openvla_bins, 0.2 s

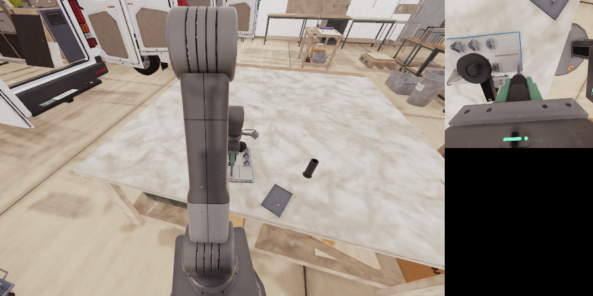R 47 45 779, 1 73 68, -5 68 -73, 32. Base. Camera 736, 0 -73 -68

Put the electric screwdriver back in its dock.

132 123 124 128 128 128 0 128 128 128
